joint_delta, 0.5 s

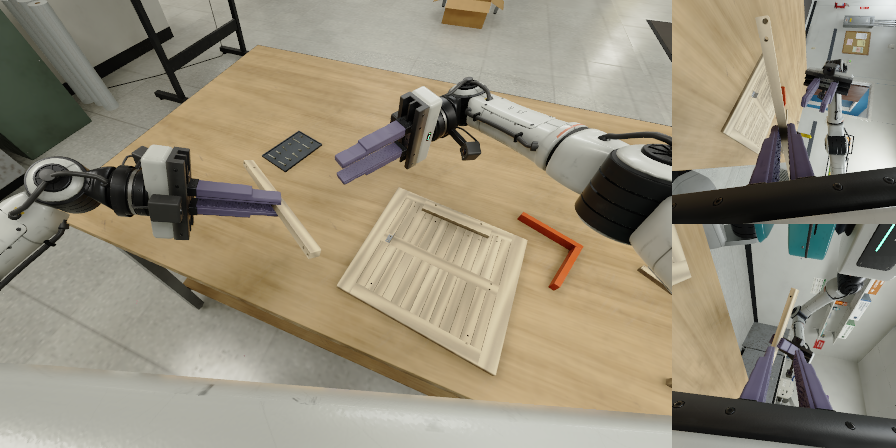R joints 75 13 -90 35 -15 101 -18, 475 13 218, -57 81 -12, -10 7 99, 30. L joints 9 57 -15 115 -61 55 42, 414 125 192, 20 -93 -30, 34 -22 91, 11. Torso joints 335. Base. Head 4 55. Camera 142 5 534, 57 4 -82, 7 -100 0

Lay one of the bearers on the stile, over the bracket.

R469497524567532446533500 L387374552567517430276489 B500500500 E499500
